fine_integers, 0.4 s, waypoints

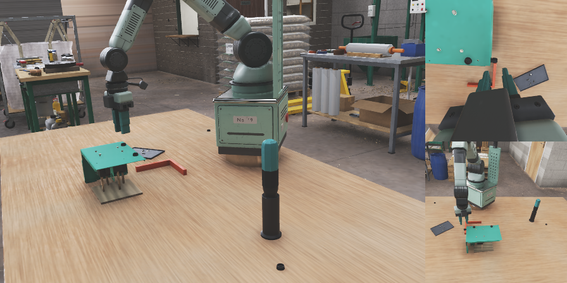R 382 222 157, 0 0 -100, 87 -50 0, 28. Camera -294 1335 479, 30 -91 -29, -95 -30 -5
38179,22208,15730,27160,15711,-15,2809

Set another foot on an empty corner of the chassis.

43202,6957,12289,29988,9352,-35,2510
